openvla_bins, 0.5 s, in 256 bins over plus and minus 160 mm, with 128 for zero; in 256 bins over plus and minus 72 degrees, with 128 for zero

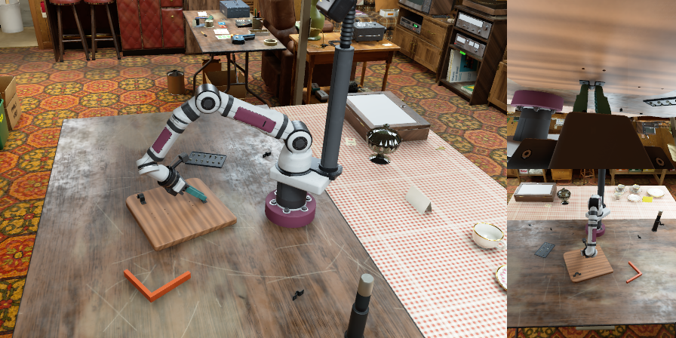R -177 91 1544, 59 41 70, -52 -46 72, 10. Camera 932, 3 -85 -52

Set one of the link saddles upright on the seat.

129 128 128 128 128 128 80
